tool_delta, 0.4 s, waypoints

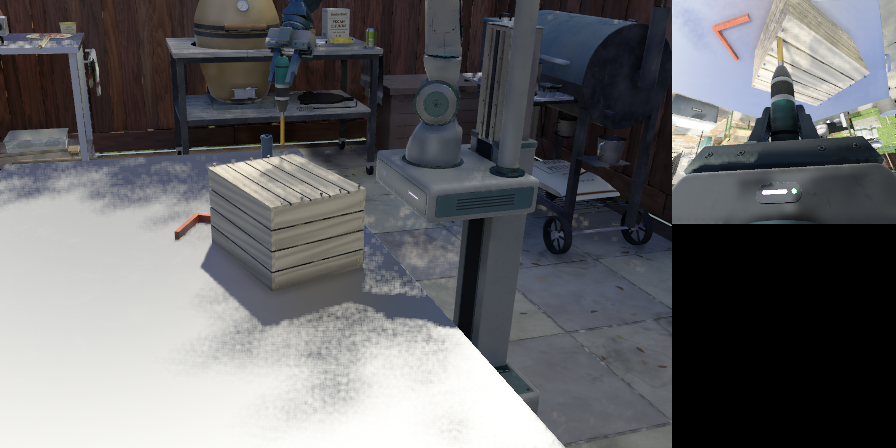R -126 281 1615, -22 82 -54, 93 0 -37, 34. Base. Camera 662, 1 37 93, 100 -2 0

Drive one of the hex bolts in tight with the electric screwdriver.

R509507504499499500466 B500500500
